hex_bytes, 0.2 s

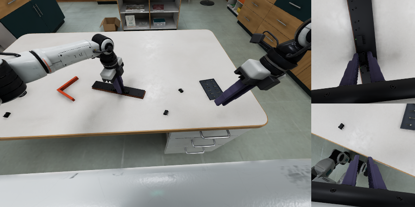R 247 362 252, -33 94 -2, 92 33 22, 22. L -195 501 434, 1 100 1, 24 -2 97, 22. Base. Camera 529, 0 83 56, 100 0 0

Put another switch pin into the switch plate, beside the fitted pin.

800800800800800800D467FC7F58007FB8087FFB53800800800
